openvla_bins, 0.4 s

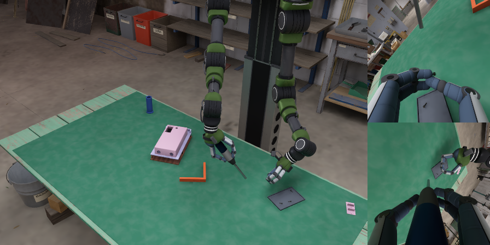R 200 150 1581, 60 75 27, 80 -55 -24, 26, tips 0 -25 145, 12 18 146, -12 19 146. L 393 277 1655, -70 70 -17, -11 13 99, 0, tips 0 3 128, 12 -3 130, -12 -3 130. Base. Camera 1231, -1 -84 -55

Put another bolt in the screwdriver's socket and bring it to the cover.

128 128 128 128 128 128 23 128 128 128 128 128 128 128 128 128 122 125 126 157 105 127 0 128 128 128 128 128 128 128 128 128 128 128 128
